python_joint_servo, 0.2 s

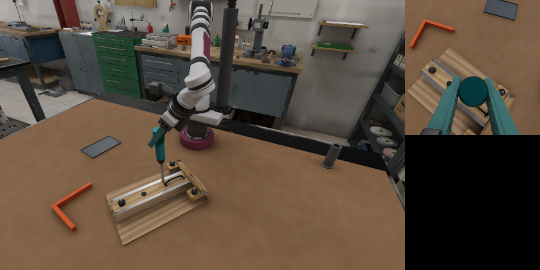R joints -24 21 100 -59 90 -80, 360 20 237, 0 -57 -82, -100 0 0, 34. Camera 785 337 599, -78 -30 -55, -39 92 4
arm.servo_j([-0.415, 0.374, 1.751, -1.034, 1.578, -1.400])
arm.gripper.move(0.034)

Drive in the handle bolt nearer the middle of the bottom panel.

arm.servo_j([-0.408, 0.379, 1.749, -1.030, 1.571, -1.401])
arm.gripper.move(0.025)
